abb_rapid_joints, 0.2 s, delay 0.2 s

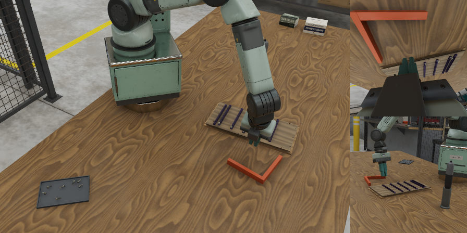R joints -41 61 -12 89 41 45 45, 388 301 58, -26 18 -95, -68 -73 5, 6. Camera 1068 -147 809, -74 19 -65, 24 97 1
MoveAbsJ [-41.4,61.0,-12.2,89.2,40.7,45.3,45.4], vmax, fine, tool0;
g_MoveTo 6.2;

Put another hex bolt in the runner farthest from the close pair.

MoveAbsJ [-42.0,65.2,-8.6,81.7,42.2,46.5,46.0], vmax, fine, tool0;
g_MoveTo 0.2;
